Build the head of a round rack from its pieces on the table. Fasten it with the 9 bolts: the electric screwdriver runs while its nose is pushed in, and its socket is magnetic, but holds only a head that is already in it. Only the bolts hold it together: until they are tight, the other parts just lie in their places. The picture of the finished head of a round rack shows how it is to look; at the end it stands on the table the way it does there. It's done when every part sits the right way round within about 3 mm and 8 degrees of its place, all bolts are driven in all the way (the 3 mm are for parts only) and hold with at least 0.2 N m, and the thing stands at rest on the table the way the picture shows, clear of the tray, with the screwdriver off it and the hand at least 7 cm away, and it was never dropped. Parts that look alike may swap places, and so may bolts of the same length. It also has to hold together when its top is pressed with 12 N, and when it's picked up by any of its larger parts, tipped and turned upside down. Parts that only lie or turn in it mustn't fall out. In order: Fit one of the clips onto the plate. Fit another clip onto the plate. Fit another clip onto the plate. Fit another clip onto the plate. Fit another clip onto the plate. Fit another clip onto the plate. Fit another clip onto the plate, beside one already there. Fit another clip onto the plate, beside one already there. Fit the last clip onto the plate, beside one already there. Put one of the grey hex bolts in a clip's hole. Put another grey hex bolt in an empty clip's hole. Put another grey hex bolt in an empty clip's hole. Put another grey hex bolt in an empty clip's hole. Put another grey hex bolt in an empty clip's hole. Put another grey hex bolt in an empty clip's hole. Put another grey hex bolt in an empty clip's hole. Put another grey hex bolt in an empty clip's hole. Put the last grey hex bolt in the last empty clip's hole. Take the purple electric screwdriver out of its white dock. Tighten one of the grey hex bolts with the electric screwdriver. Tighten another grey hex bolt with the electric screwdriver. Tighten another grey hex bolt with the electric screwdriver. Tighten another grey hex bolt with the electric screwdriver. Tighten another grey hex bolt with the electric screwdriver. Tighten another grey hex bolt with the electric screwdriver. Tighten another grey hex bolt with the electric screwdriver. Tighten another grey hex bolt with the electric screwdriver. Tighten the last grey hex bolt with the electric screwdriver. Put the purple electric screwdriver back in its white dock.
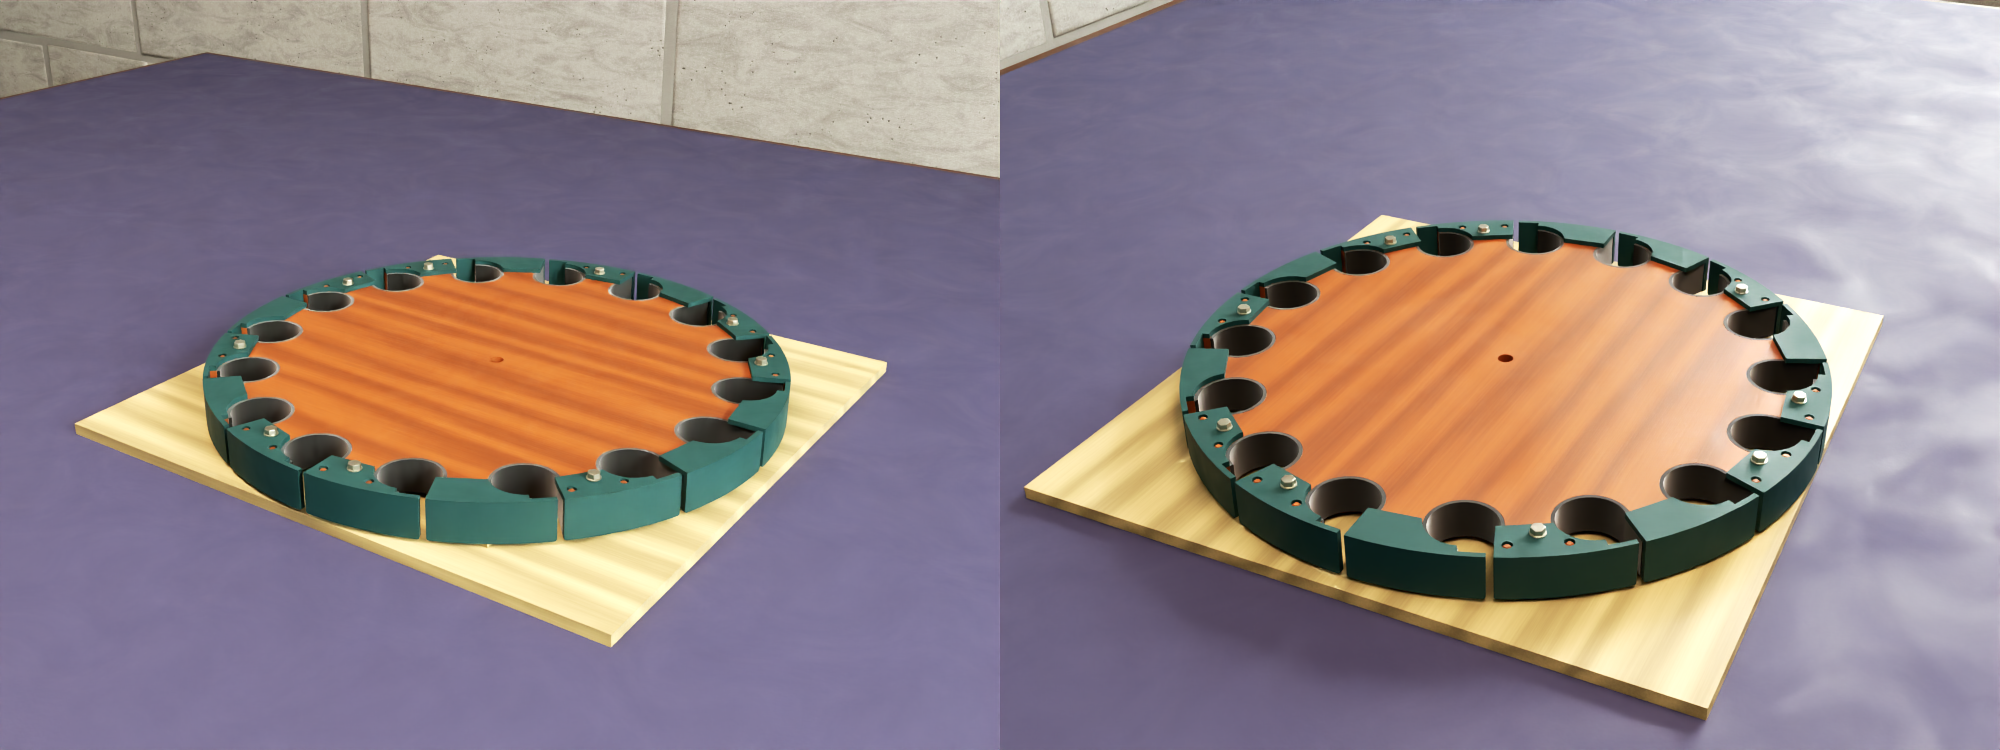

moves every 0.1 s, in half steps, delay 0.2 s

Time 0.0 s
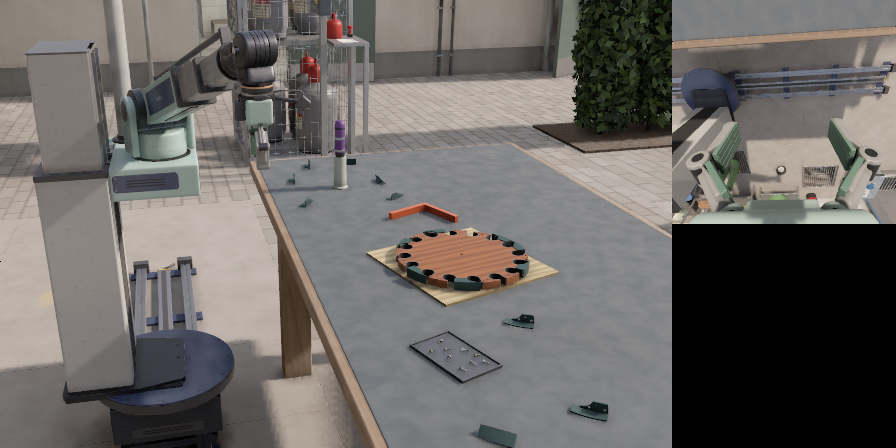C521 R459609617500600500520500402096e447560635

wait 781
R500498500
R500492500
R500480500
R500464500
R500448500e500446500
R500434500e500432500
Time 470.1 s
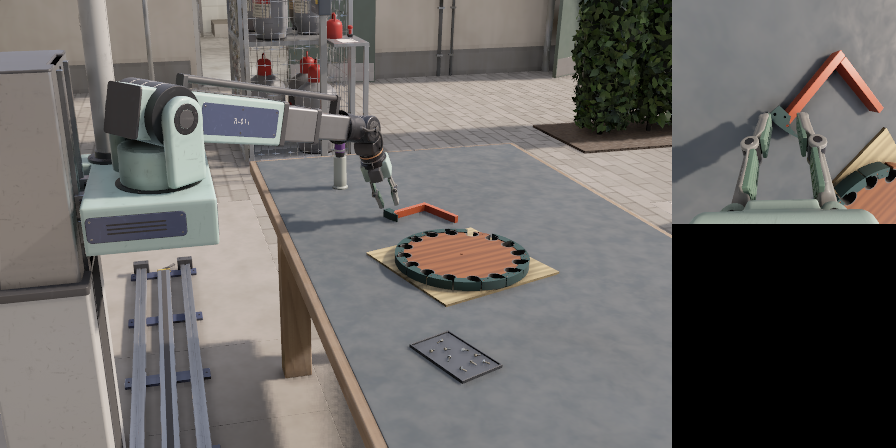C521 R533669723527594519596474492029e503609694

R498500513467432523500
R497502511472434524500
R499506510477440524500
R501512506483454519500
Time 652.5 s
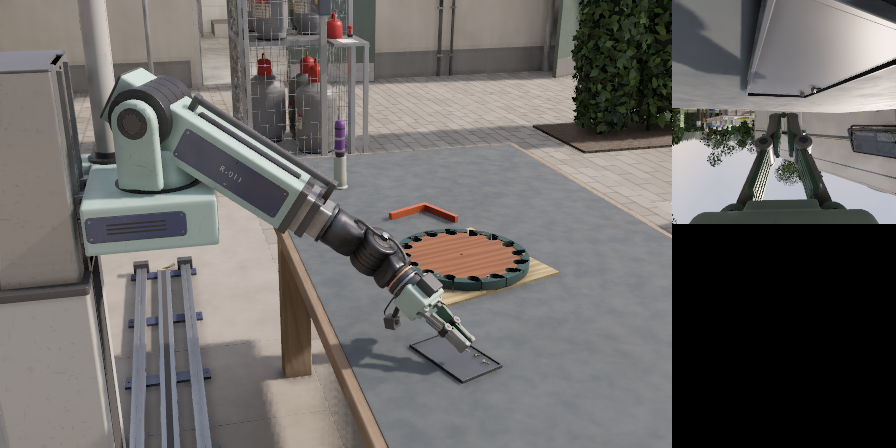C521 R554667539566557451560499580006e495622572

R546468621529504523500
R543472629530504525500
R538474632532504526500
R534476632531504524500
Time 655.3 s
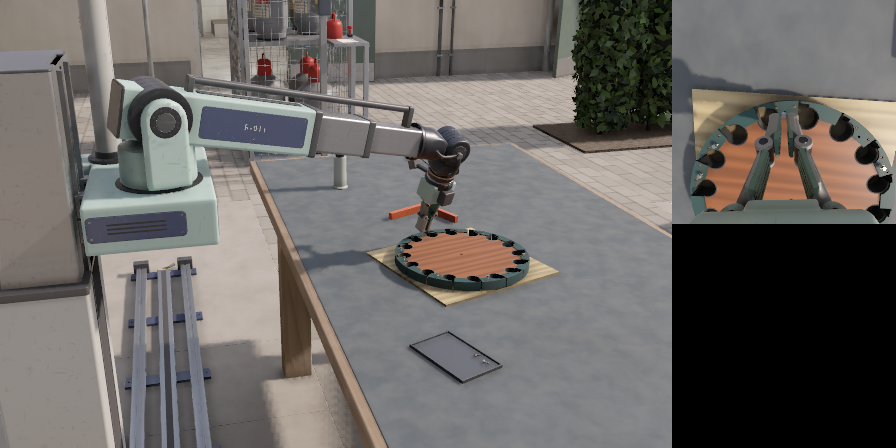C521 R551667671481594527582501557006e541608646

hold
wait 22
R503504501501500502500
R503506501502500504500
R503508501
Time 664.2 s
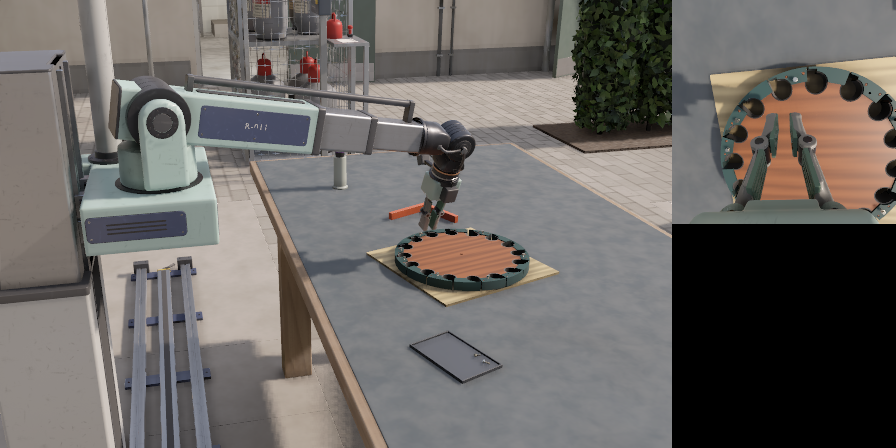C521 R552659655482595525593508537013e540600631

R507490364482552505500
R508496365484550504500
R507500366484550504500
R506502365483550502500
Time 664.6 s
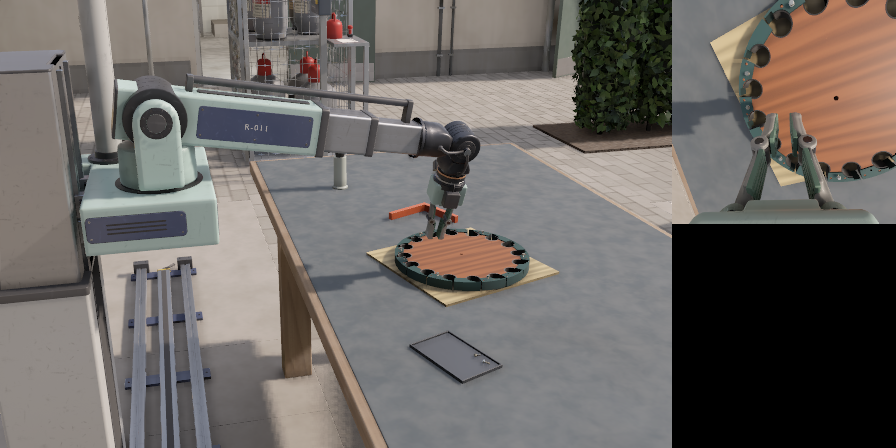C521 R553657632486597520599513507013e538597614

R506504362483550502500
R508502361485548501500
R509502363485550501500
R506504362487550501500
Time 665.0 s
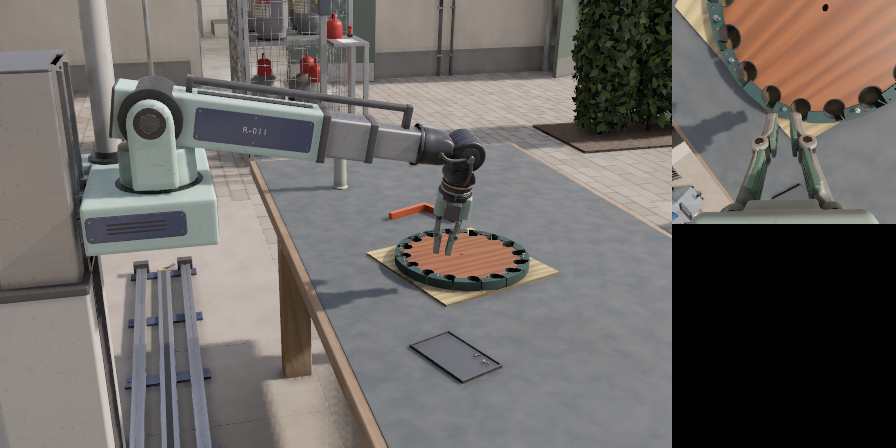C521 R554657610489598515596514478013e537597597

R502508362486550499500
R502514362487550498500
R506520362487550498500
R509522363487552498500
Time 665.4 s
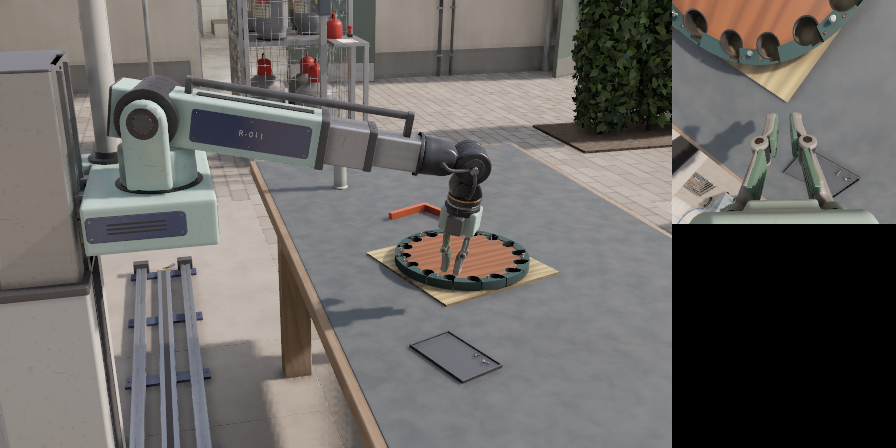C521 R555658588492599510586512450013e535597580

R511524362487554498500
R511528362486554496500
R513534365488554495500
R512544380488548495500
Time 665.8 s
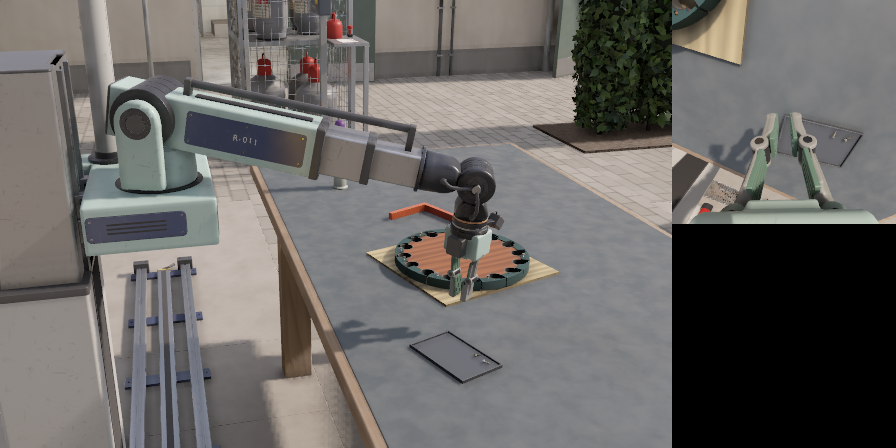C521 R557661565496600506567507426013e535600563

R507554400491540496500
R504558432495526498500
R502556462
R503538485
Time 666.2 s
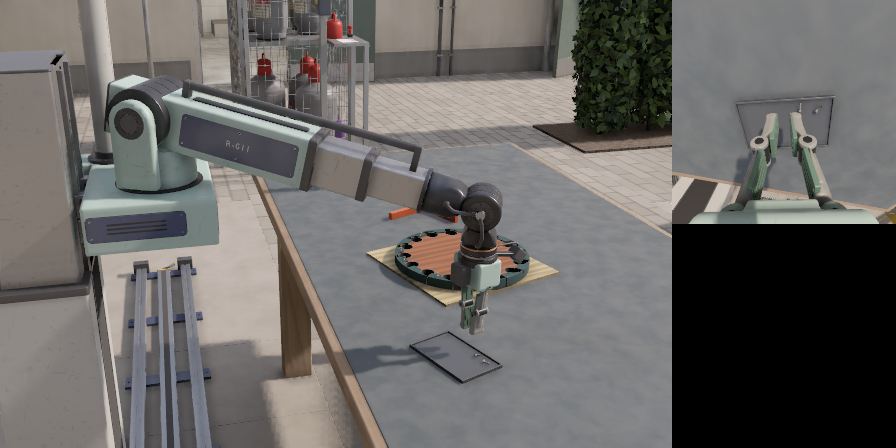C521 R558669546499600501545501411013e536607550

hold
hold
hold
hold
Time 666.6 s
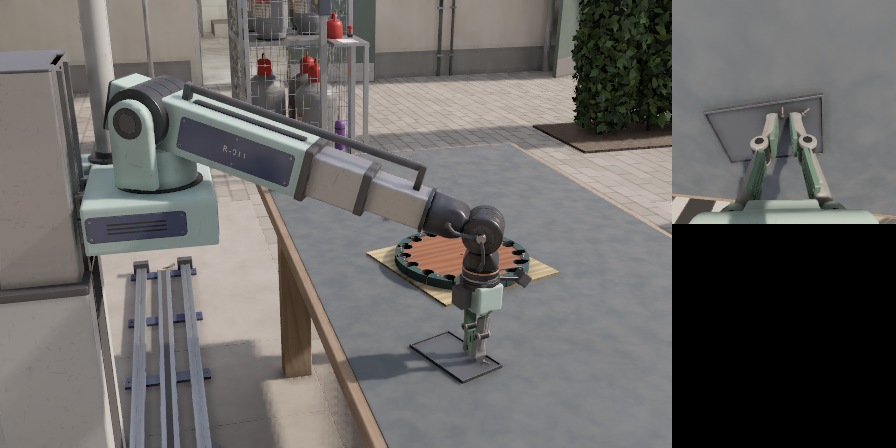C521 R559675543499600500542500409013e536612549

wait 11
R497502499499500498500
R494504501496500497500
R491506500
R494510501
R497510499
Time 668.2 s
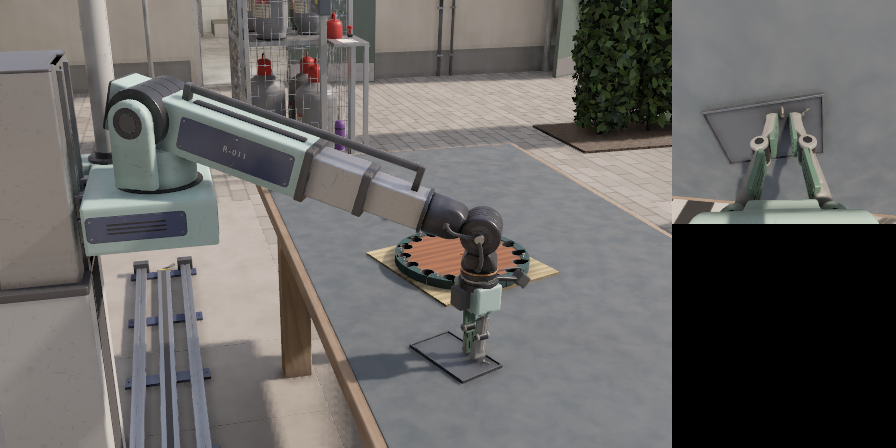C521 R558675543500600499542499409013e535612550

R500512500
R500508500
R500504500500500500487
hold
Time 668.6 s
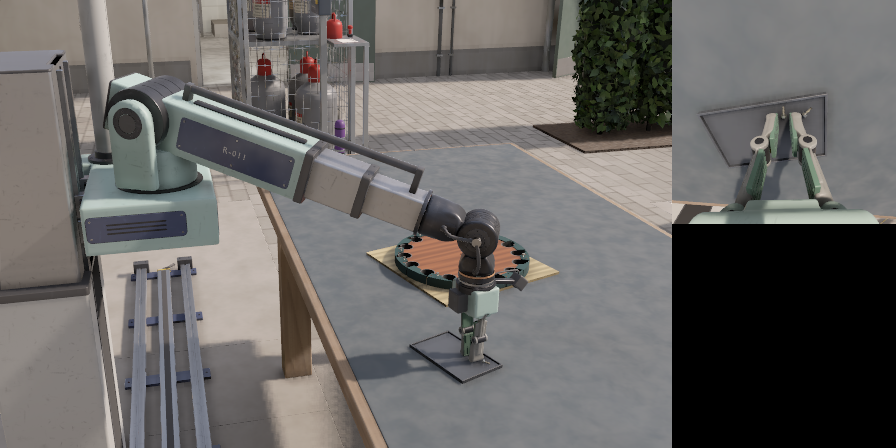C521 R558677543500600499542498409013e535613550

hold
hold
hold
hold
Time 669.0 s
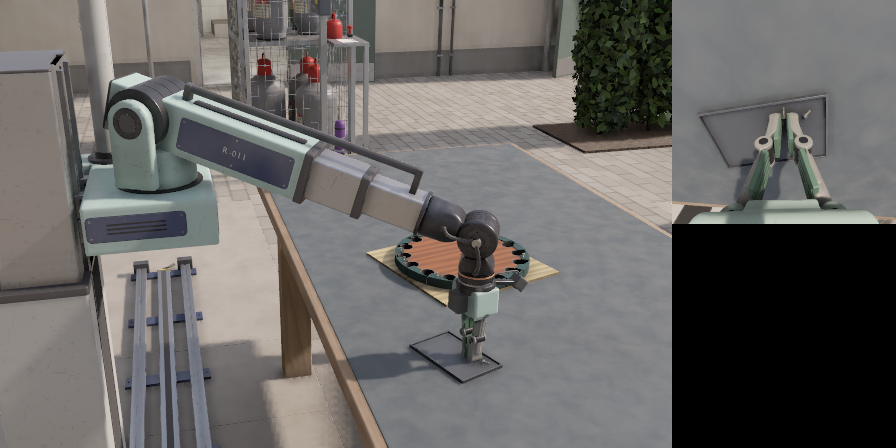C521 R558677543501600499542498409006e535613550

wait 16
R501490502
R502470504500498500500
R503450521495492498500
R504438553487482493500
R507440587478472489500
R510448611470460487500
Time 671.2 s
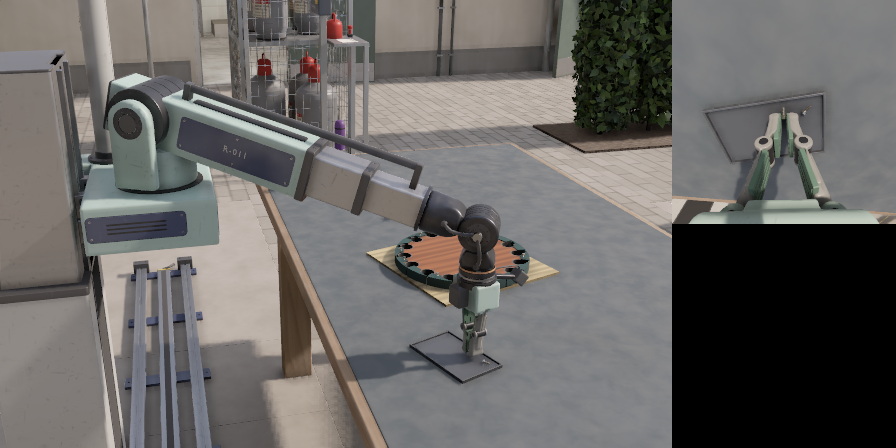C521 R558672545501600497544497410006e534608554

R513458623465454487500
R518464629464452488500
R517470635463454491500
R512472637461454492500
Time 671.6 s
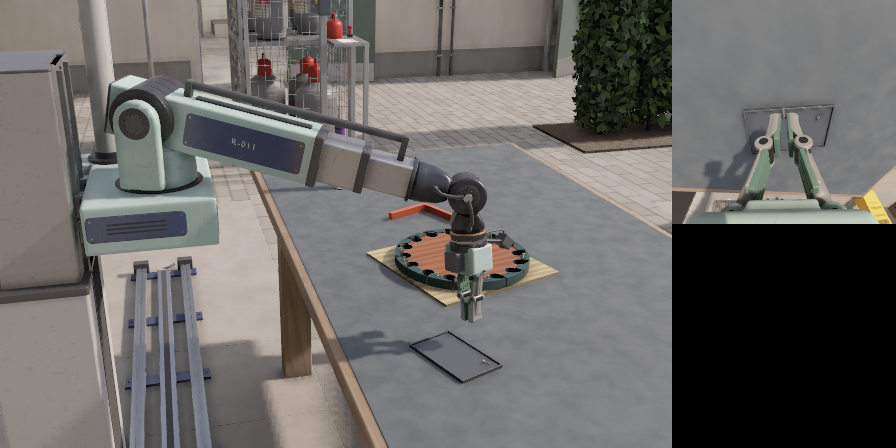C521 R560664562510598482562479424006e530602578

R508474639460456494500
R507478642460456497500
R510480643458458498500
R514484643457460501500
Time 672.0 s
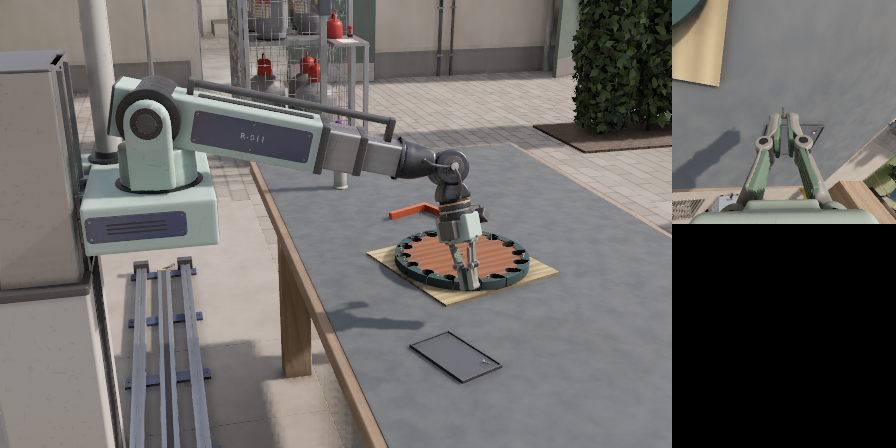C521 R562659584521591464577462449006e526602605

R518484641457462501500
R520486637456464503500
R520488637455464506500
R519492638452466508500
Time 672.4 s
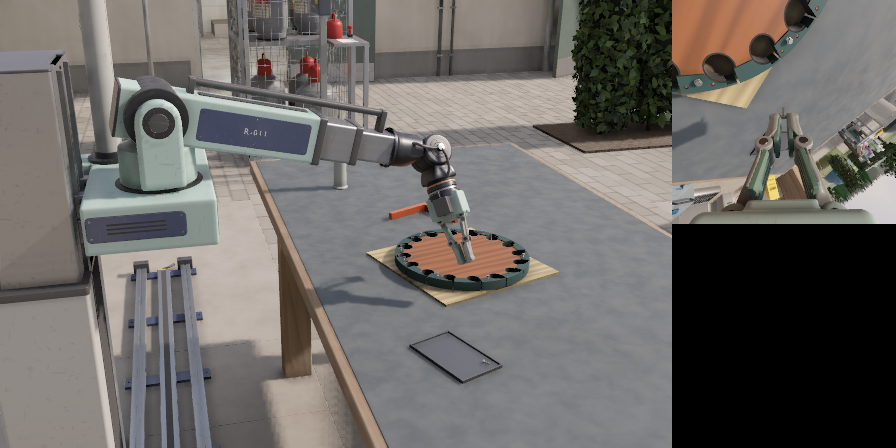C521 R564656607531580449586453479006e525605631

R517496639451468511500
R515500640451470511500
R516504637449470512500
R518506636449472512500
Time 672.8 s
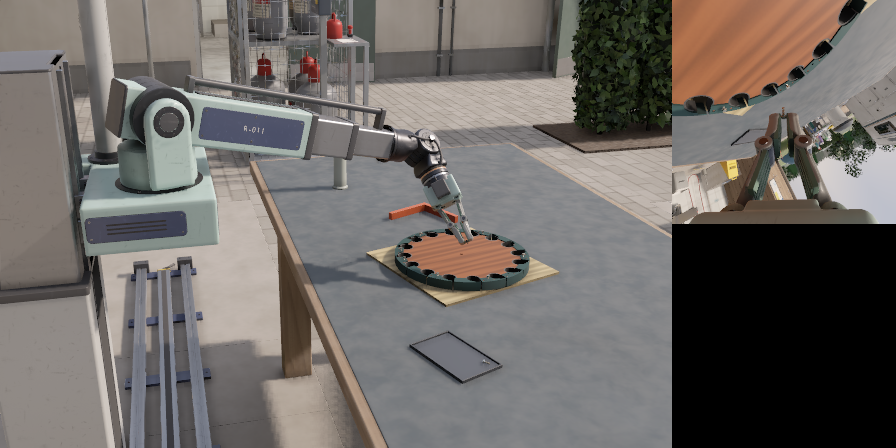C521 R567655630539566435589456509006e526612658

R521508634447474515500
R523512633445476516500
R520516633443478517500
R515518635442480518500
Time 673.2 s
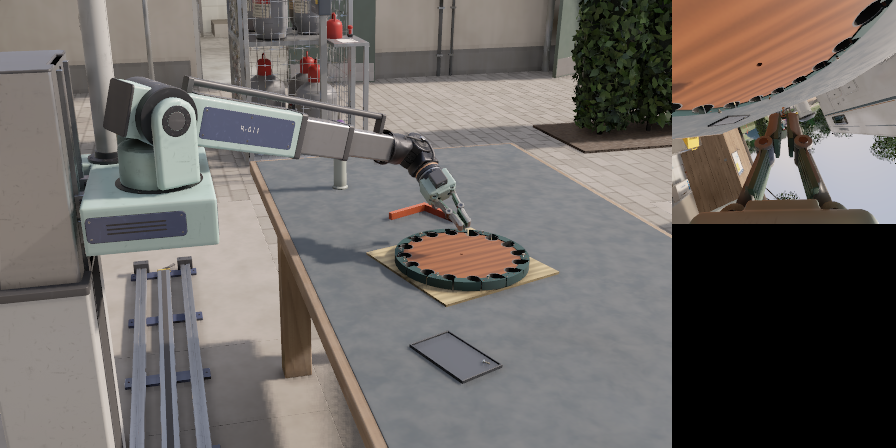C521 R571655652545548425589470534006e528622683

R511528628446484518500
R511542615454488516500
R509552584467492511500
R504556548
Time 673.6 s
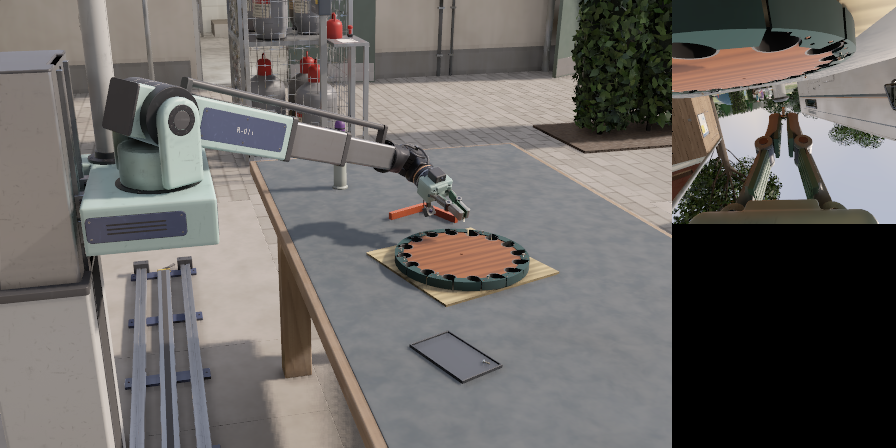C521 R573659674550528418586493550006e529636707

R502544520
R497526504
R498512501
hold
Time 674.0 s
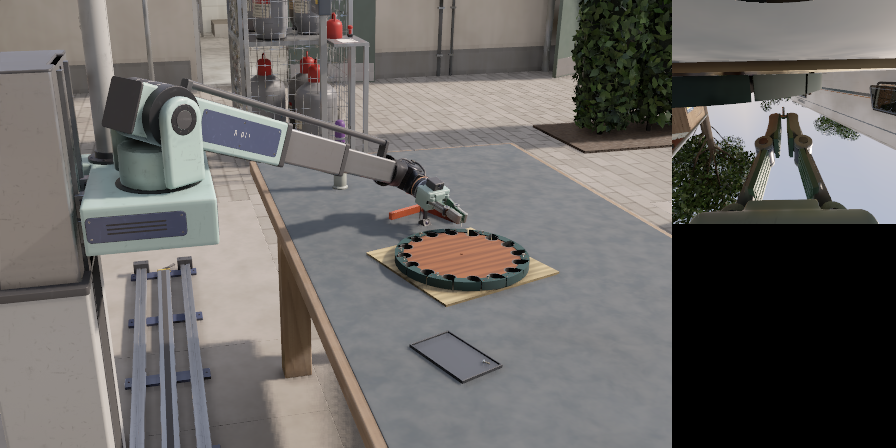C521 R574667682551520417585501553006e530646714

hold
hold
hold
hold
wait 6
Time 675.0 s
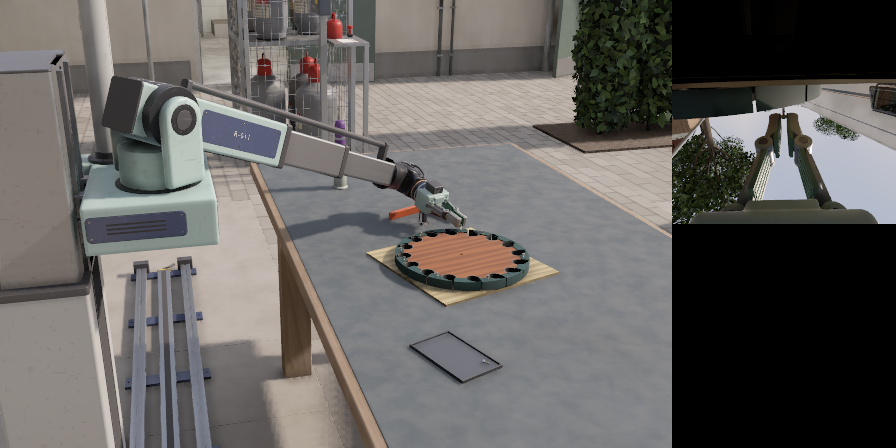C521 R574668682551521417585501553006e530647714

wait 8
R501502502499500498500
R500504504498500496500
hold
R501504502
hold
R500504500
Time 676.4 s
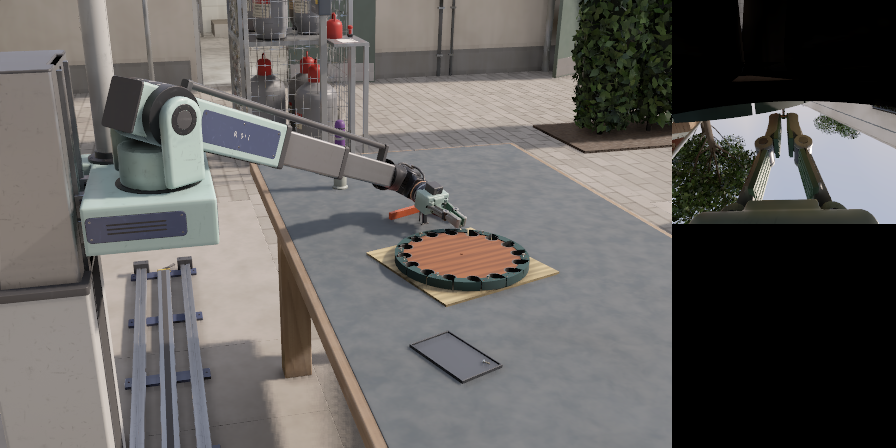C521 R574668683552519417585500553006e530648714

R500508500
R500512500
R500510500
hold
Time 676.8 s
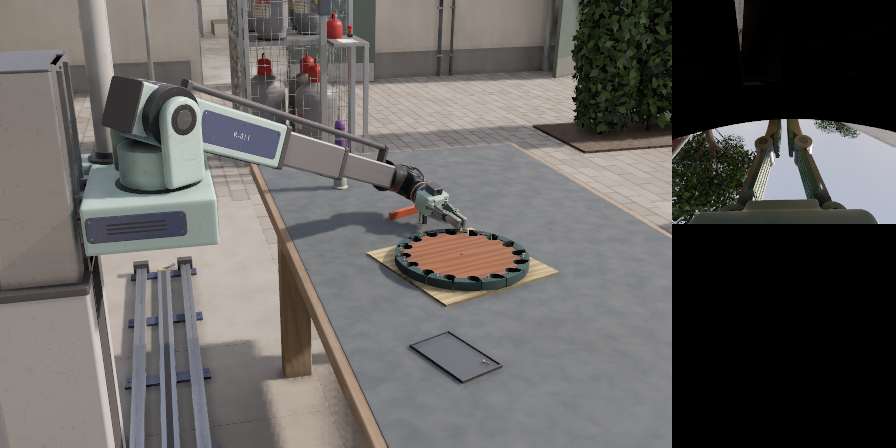C521 R574669682552519417585500553006e530649714

hold
hold
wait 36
R500500500500500500515
R500500500500500500507
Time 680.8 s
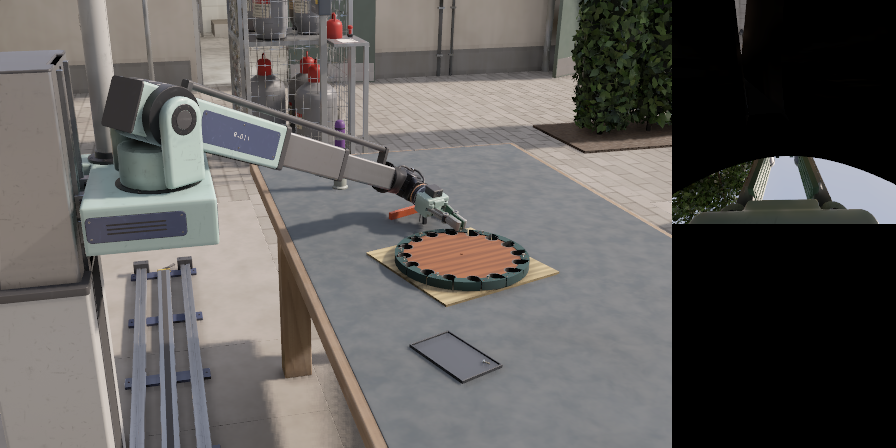C521 R574670682552519417585500553006e530650714

hold
hold
hold
hold
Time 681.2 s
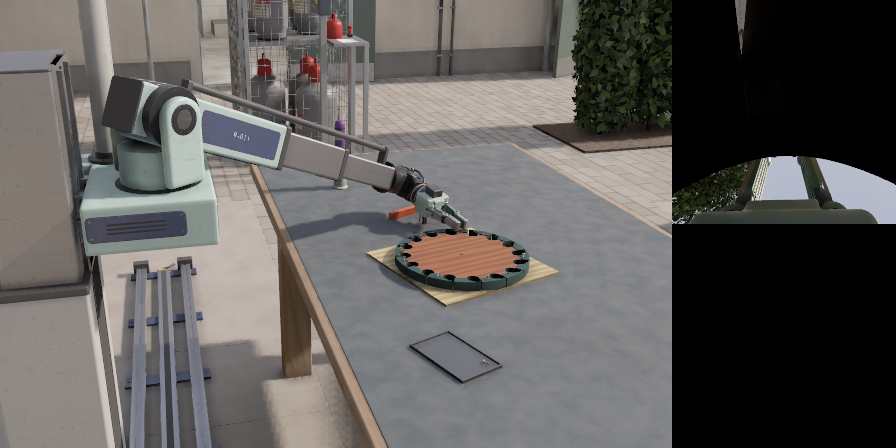C521 R574670682552519417585500553013e530650714

R499494498
R497478495
R498460483505502497500
R497448454519504489500
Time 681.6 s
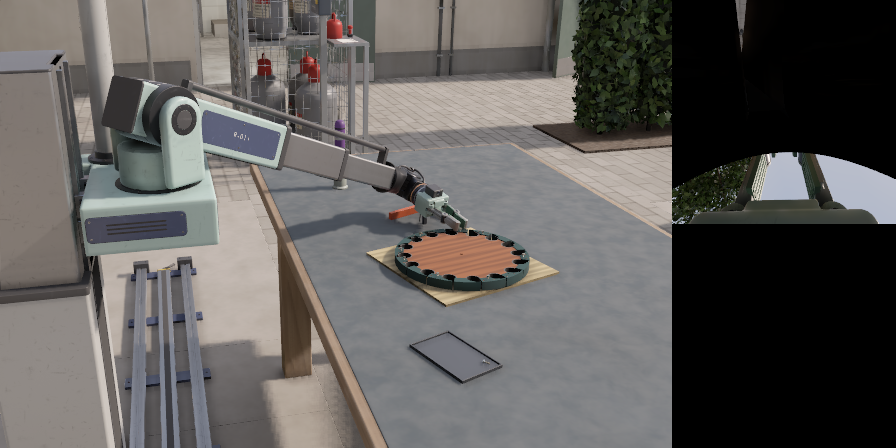C521 R574669682552519417585501553013e530649714

R497446424533508482500
R494456398549514473500
R492464386560520467500
R488472379563524465500
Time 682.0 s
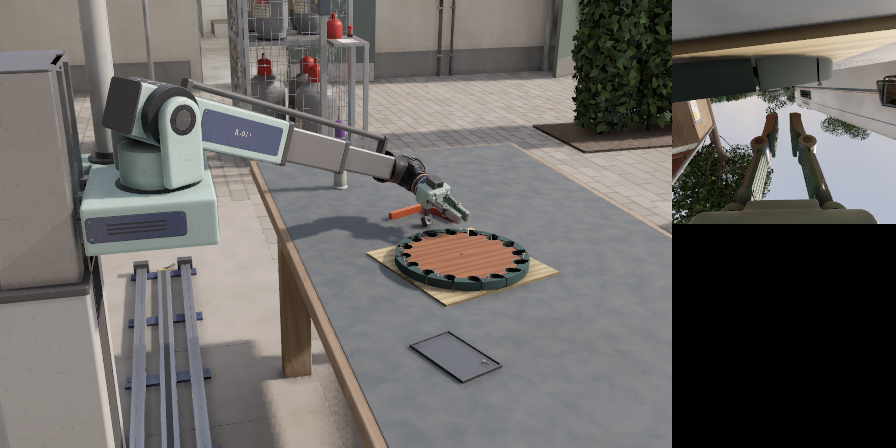C521 R573661672550528418586485548013e529637703

R485476373564528467500
R484480372562530468500
R486484371563534470500
R489490372560536472500
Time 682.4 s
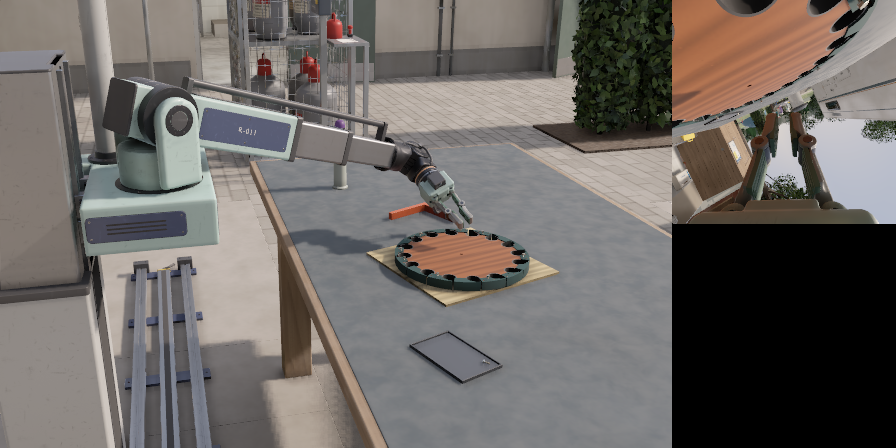C521 R571657652546547425586455524013e528622680

R492492372558538473500
R490498369555540476500
R487500368555542476500
R486498366553546480500
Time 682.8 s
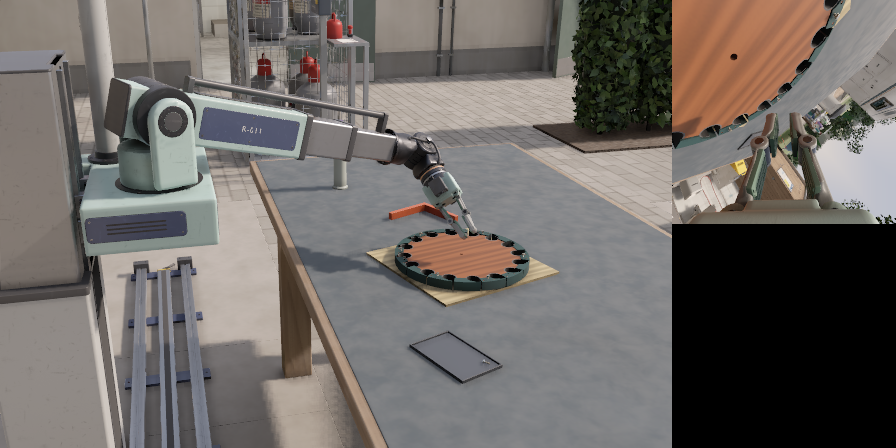C521 R570656631540564435579439488013e527612656

R486498366551548481500
R487500368550550484500
R487504368549550485500
R486508371548552487500
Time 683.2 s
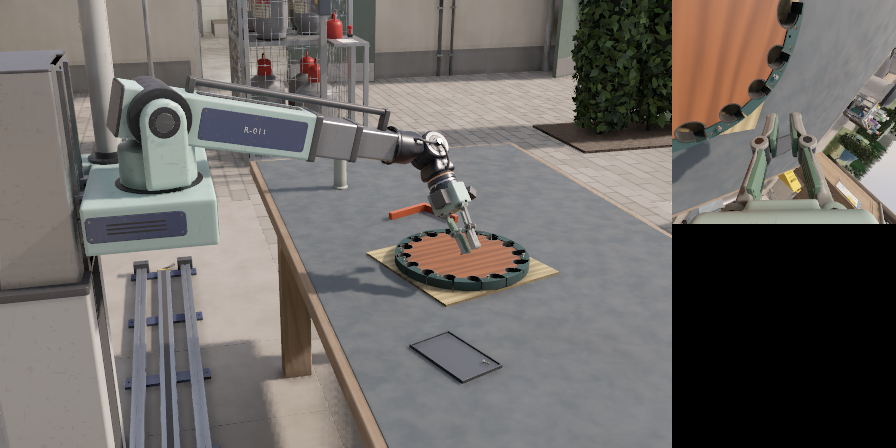C521 R567656609532579447563441450013e527605630

R487510368547554490500
R487514368545556494500
R488514365543558495500
R489518367542560498500
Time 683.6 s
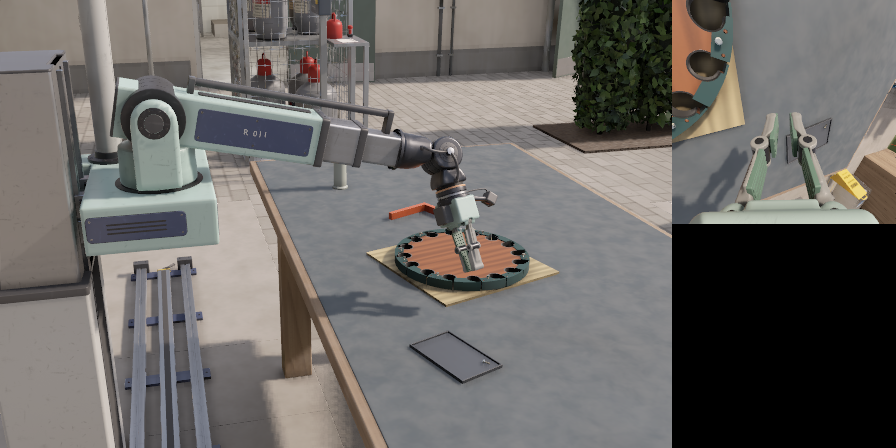C521 R565657588523589462540455420013e528601605

R488520370540562498500
R490522373540564503500
R489526376538566507500
R489532376537568509500
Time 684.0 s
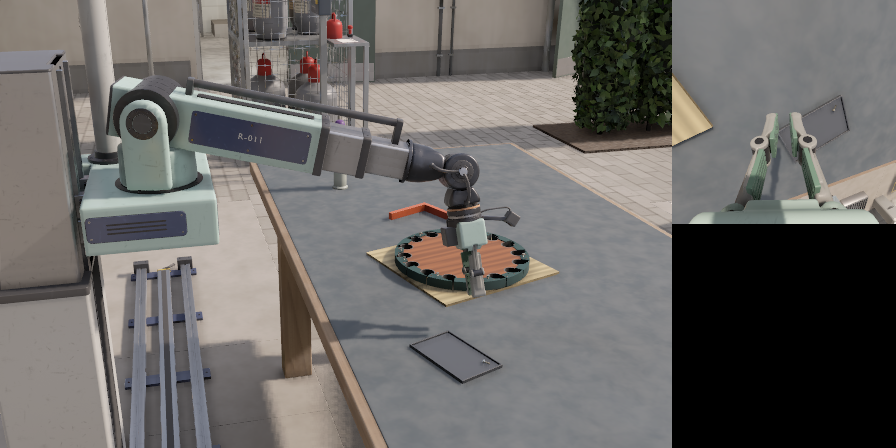C521 R563661567513597478508477403013e531601580

R489540380534566511500
R491546393527556512500
R491550414519542510500
R494552444511524508500
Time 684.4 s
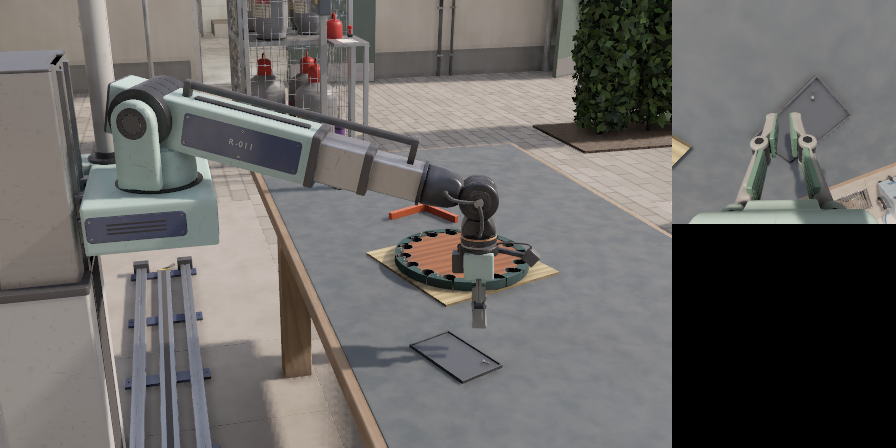C521 R562666547503600495472496404013e537604555

R495546471
R499530489
R499514498500502500500
hold
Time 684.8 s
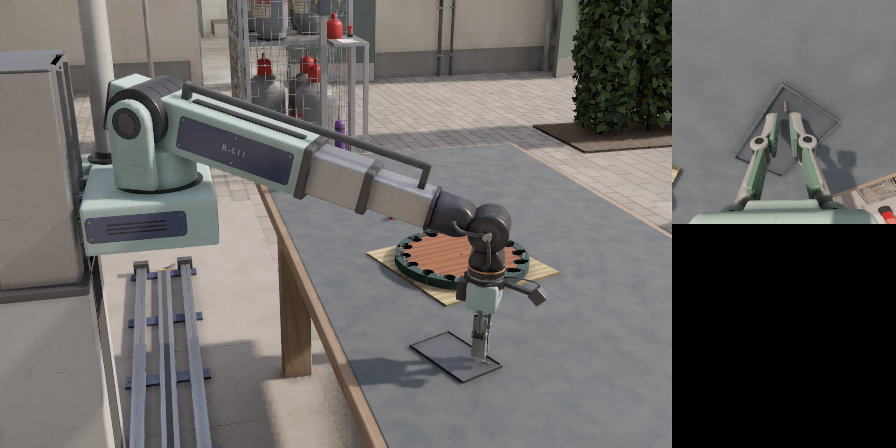C521 R561674540499600500462500408013e538611546

hold
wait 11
R500502500
R500506500500498500500
R499510498
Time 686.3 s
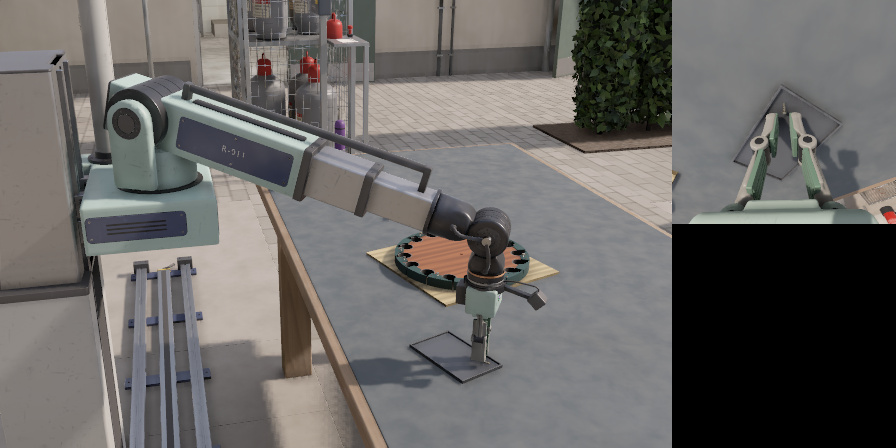C521 R561674540499600500461500408013e538611546

R498510496
R499506494
R498504492
R498502492
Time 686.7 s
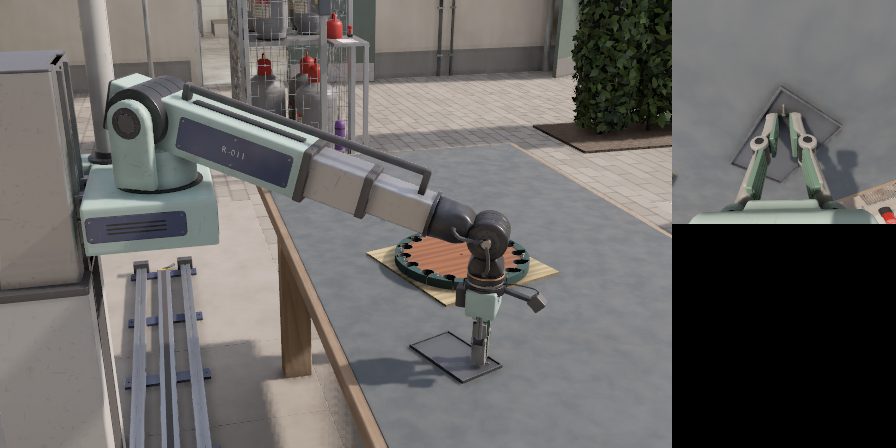C521 R561676539499600500462500407013e538612546

R496500493
R497500495
R499500498
R501500502
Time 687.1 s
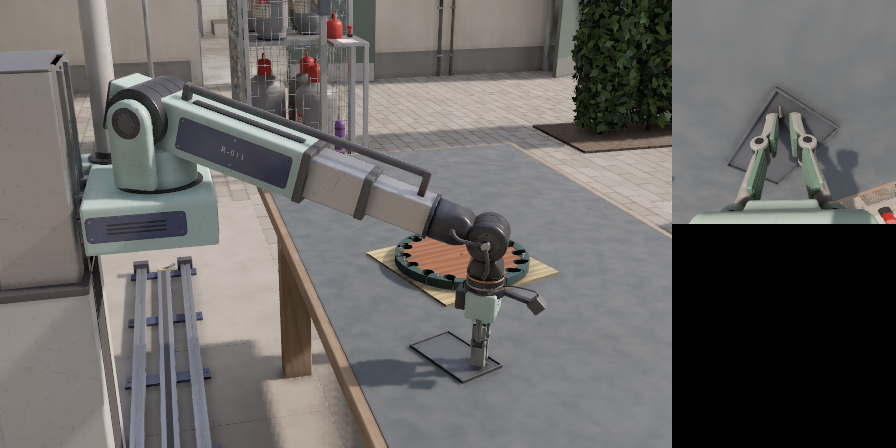C521 R561676538499600500462500407013e538613545

R502500504
hold
R501500502
hold
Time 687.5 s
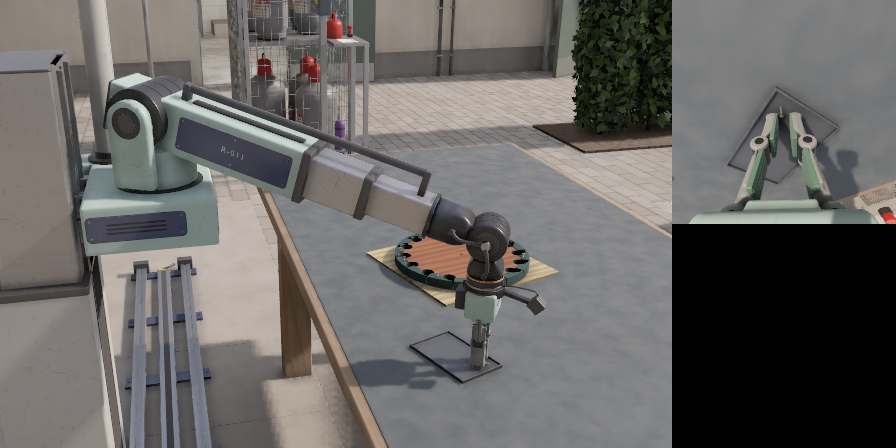C521 R561676539499600500462500407013e538613545

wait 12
R500502500
R501504502501498502500
R501508502504496503500
hold
R500504500503498501487
hold
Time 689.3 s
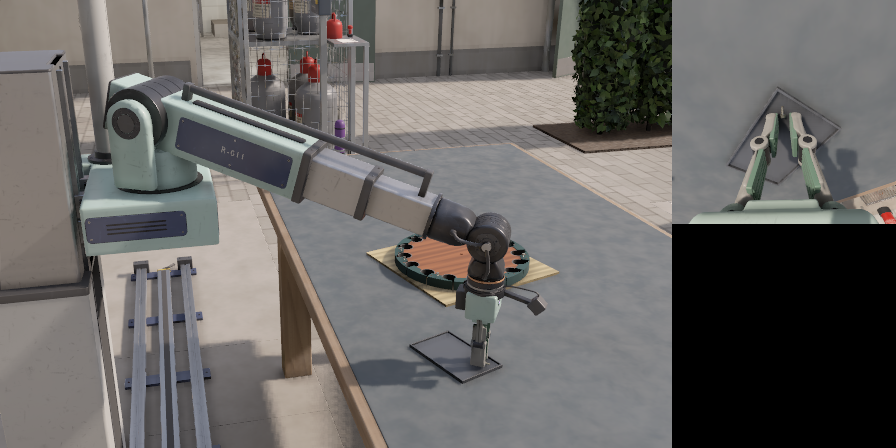C521 R561677539499600501463500407013e539613545

hold
hold
hold
hold
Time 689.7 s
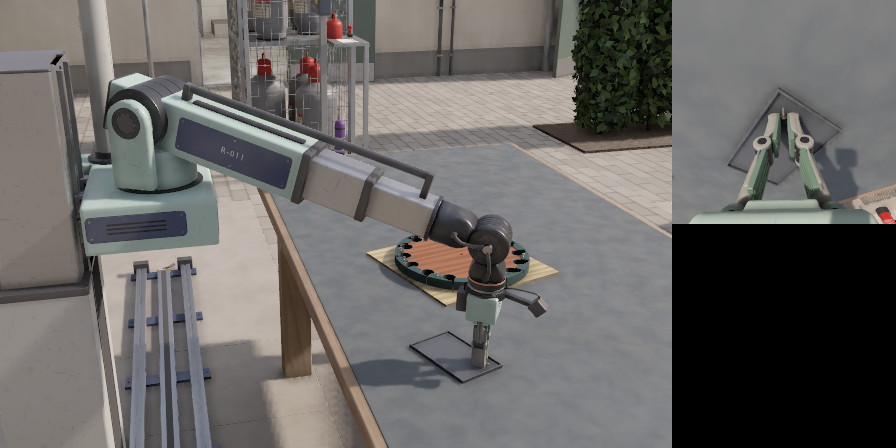C521 R561677539498600502464501407006e539613544

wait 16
R500498500
R500484500
R502464504503500501500
R510444522512508505500
R521434546525518509500
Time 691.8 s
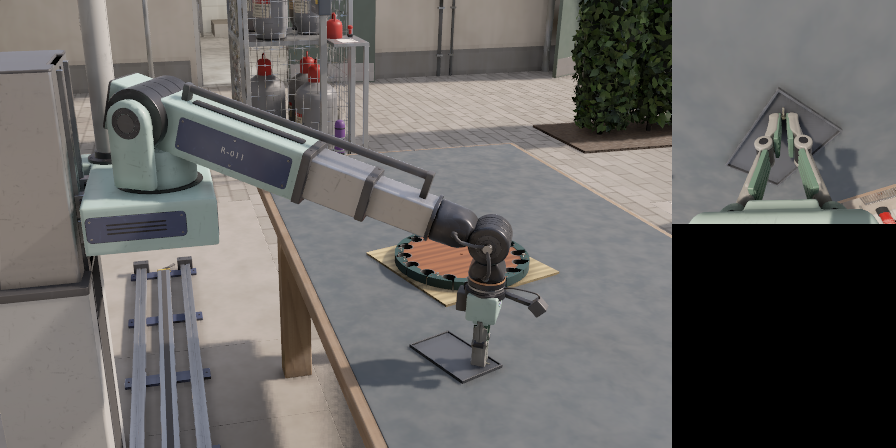C521 R561676539498600502464501407006e539612544

R531434574538528516500
R537440592548534521500
R543450604551538527500
R550458607552538528500
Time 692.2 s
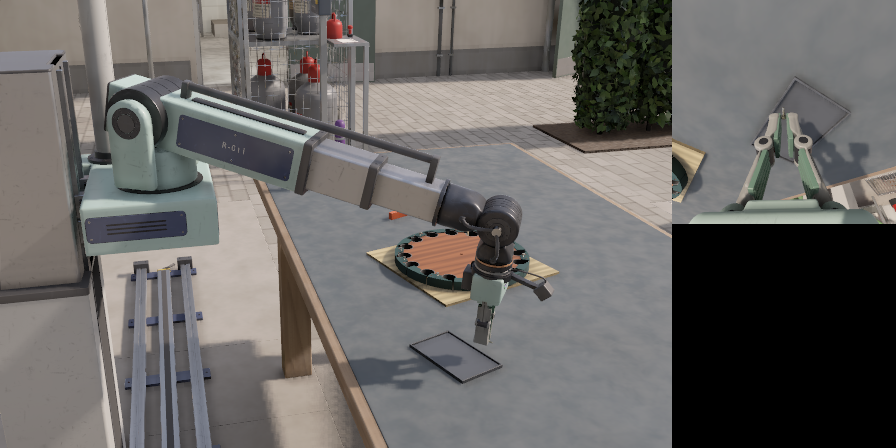C521 R564665547494599516454512412006e545604544

R552464611551536531500
R551468614551534534500
R547474615550532537500
R544480617548530538500
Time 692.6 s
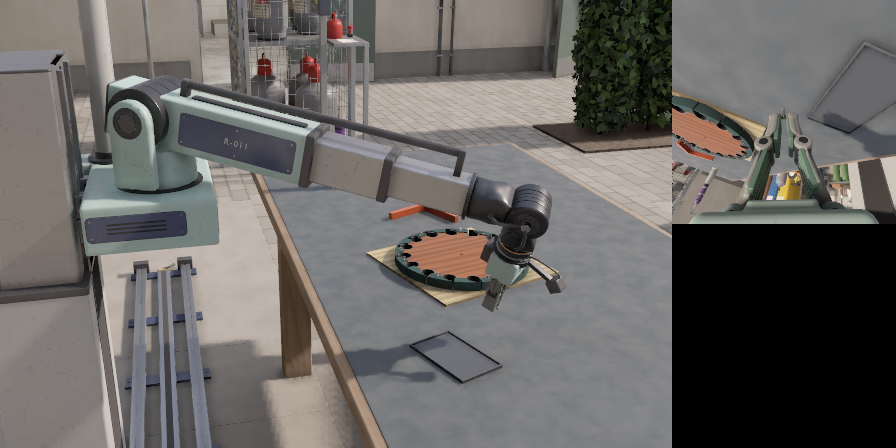C521 R572658564486588545434525429006e558604545

R545488619549528539500
R548494617548526542500
R551498618547524545500
R549502619547522547500
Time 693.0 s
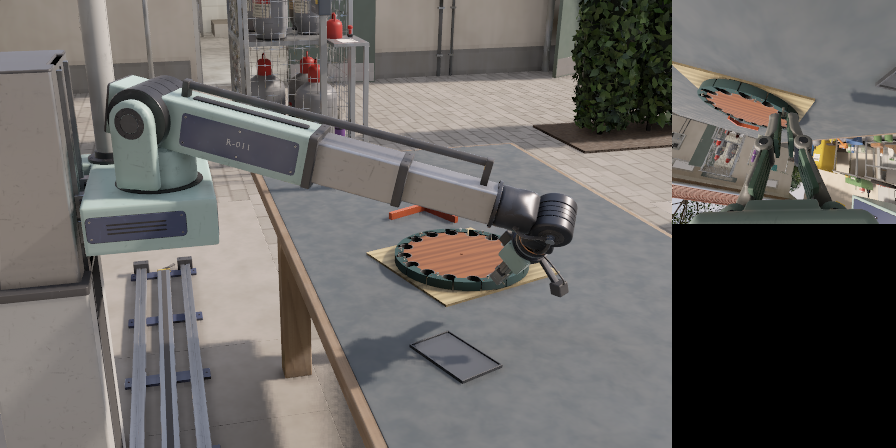C521 R580655583478569570418526449006e569612549

R548512620548520549500
R545528619547518552500
R539544604542514548500
R530554584533510539500
